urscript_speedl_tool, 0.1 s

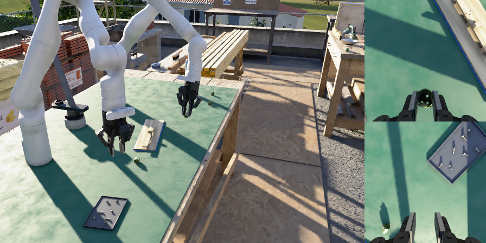R -215 539 947, 0 100 0, -84 0 -54, 26. L 28 596 1408, -16 95 -27, -86 0 51, 19. Camera 702, 0 42 91, 100 -1 0

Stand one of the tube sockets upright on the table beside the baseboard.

speedl(in_tool([0.000, 0.000, 0.000, 0.00, 0.00, 0.00]), a=5) # right
rq_move(177) # right
speedl(in_tool([0.098, 0.026, 0.186, -0.23, 1.09, 0.24]), a=5) # left
rq_move(255) # left
